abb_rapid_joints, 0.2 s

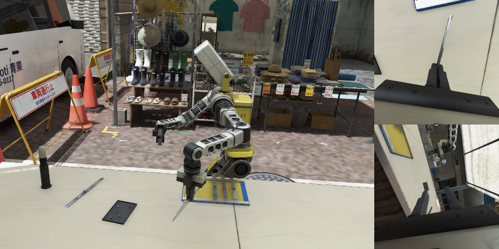R joints 43 7 -63 83 -60 36 -165, 387 211 912, -12 99 1, 2 0 100, 40. L joints 86 105 -89 64 -88 88 -153, 195 717 877, 0 0 -100, -93 37 -1, 4. Torso joints 339. Base. Camera 184 1840 1608, 3 -94 -34, -100 -5 5
T_ROB_R: MoveAbsJ [43.4,6.8,-63.0,83.3,-60.1,36.3,-165.3], vmax, fine, tool0;
T_ROB_R: g_MoveTo 40.4;
T_ROB_L: MoveAbsJ [86.0,105.4,-89.4,64.5,-87.5,87.6,-152.9], vmax, fine, tool0;
T_ROB_L: g_MoveTo 3.6;
Set_torso [339.4];
Set_base [0.0,0.0,0.0];

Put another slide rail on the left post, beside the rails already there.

T_ROB_R: MoveAbsJ [43.4,6.8,-62.9,83.1,-60.0,36.5,-165.4], vmax, fine, tool0;
T_ROB_L: MoveAbsJ [86.0,105.4,-89.4,64.6,-87.7,87.6,-152.7], vmax, fine, tool0;
T_ROB_L: g_MoveTo 0.0;
Set_base [-52.5,0.0,0.1];
